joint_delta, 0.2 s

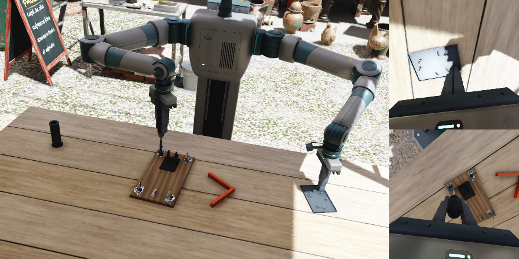R joints 90 38 -88 115 -90 92 -60, 538 -158 164, 0 0 -100, 68 74 0, 33. L joints 91 67 -114 96 86 -69 135, 551 515 16, -1 5 -100, -97 -25 0, 2. Torso joints 661. Base. Camera 1760 149 982, -83 -12 -54, -19 98 8

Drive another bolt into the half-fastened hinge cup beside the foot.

R494501498497497496496490 L500499500499500500500498 B500500500
